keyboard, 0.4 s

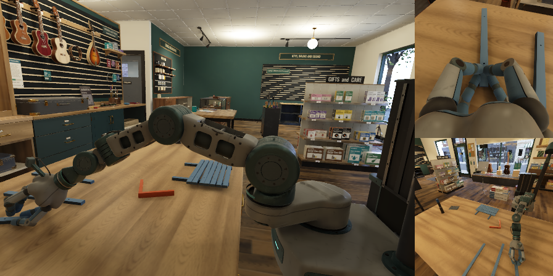R -545 369 579, -80 58 -12, 30 57 76, 19, tips 0 -14 153, 10 0 152, 0 24 157, -23 0 158. Base. Camera 398, 1 21 98, 100 -4 0

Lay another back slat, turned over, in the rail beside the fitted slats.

> d70 r1 w4 x15
